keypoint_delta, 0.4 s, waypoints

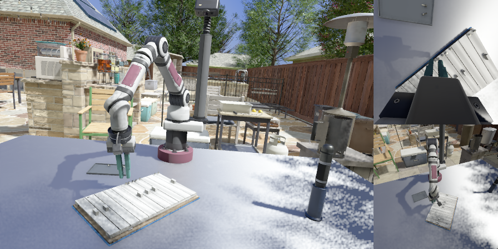R -181 338 717, 4 96 26, 100 -6 6, 11. Camera 396, 2 21 98, 100 -7 0

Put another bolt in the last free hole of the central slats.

R467491535548506465540493486
